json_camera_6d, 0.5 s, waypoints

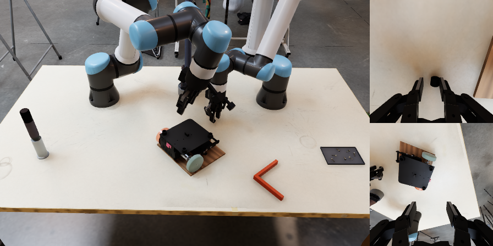R 6 -62 1020, -28 61 74, -52 55 -65, 60. L 138 -34 1423, 0 76 65, -72 45 -53, 33. Camera 937, 0 -76 -65
{"right": {"position": [0.006, -0.062, 1.020], "rotation": [0.806, 0.570, -0.157, -0.518, 0.554, -0.652], "gripper": 0.060}, "left": {"position": [0.138, -0.034, 1.423], "rotation": [0.690, 0.472, -0.549, -0.724, 0.446, -0.526], "gripper": 0.033}}

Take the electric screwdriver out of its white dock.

{"right": {"position": [-0.080, -0.093, 1.008], "rotation": [0.861, 0.449, -0.237, -0.487, 0.597, -0.638], "gripper": 0.060}, "left": {"position": [0.145, -0.031, 1.418], "rotation": [0.651, 0.692, -0.311, -0.724, 0.443, -0.529], "gripper": 0.033}}
